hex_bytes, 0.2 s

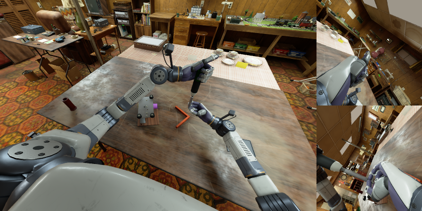R 161 467 389, -98 -21 1, -1 7 100, 0, tips 18 40 107, 19 54 107, 7 45 63, -10 43 56, -22 41 51. L 222 239 347, 80 5 -59, -59 5 -80, 0, tips 54 -100 78, 23 -37 61, 5 -31 62, -11 -28 58, -28 -41 72. Base. Head 22 49. Camera 655, 0 76 65, 100 0 0

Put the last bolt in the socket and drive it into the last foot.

800800800800800800FF28058007F3800800800800800800800800800800800800800800800800800800FFF800800800800800800800800800800800800800800800800800800800800
